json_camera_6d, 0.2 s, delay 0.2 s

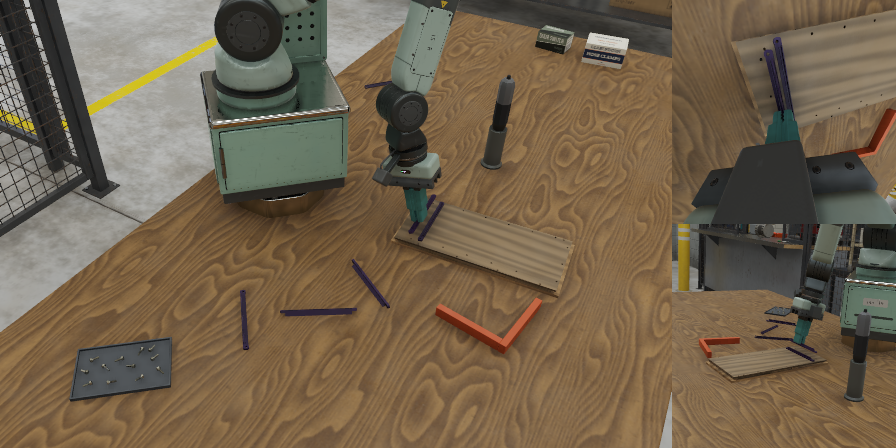R 160 -21 1199, 20 82 54, 87 11 -49, 3. Camera 809, 1 -76 -65
{"arm": {"position": [0.160, -0.021, 1.199], "rotation": [0.455, -0.568, 0.685, 0.867, 0.106, -0.488], "gripper": 0.003}}

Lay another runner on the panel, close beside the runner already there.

{"arm": {"position": [0.161, -0.011, 1.215], "rotation": [0.457, -0.568, 0.685, 0.865, 0.104, -0.490], "gripper": 0.000}}
